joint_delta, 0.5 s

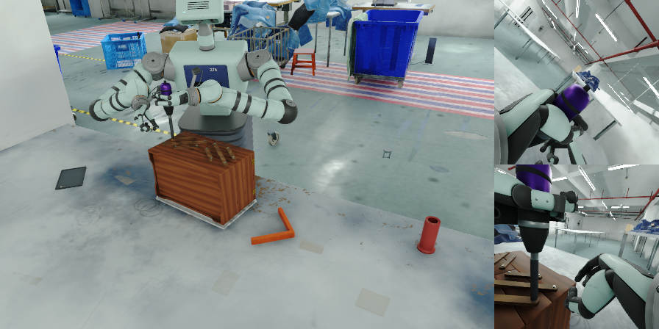R joints 55 49 -30 124 53 -82 113, 564 -92 232, 34 60 -72, 94 -22 26, 5, tips 15 27 90, 15 52 91, 6 37 62. L joints 70 38 -44 111 31 -35 149, 550 -80 353, 1 -100 7, -100 -1 3, 0, tips 11 -38 97, 17 -27 98, 5 -37 69. Torso joints 179. Base. Camera 1683 390 750, -86 -13 -49, -13 99 -4

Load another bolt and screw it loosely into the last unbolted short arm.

R500500500501500499501501t500500500i500499500m500500500 L505500505504508491504500t514485494i504519485m500500493 B500500500
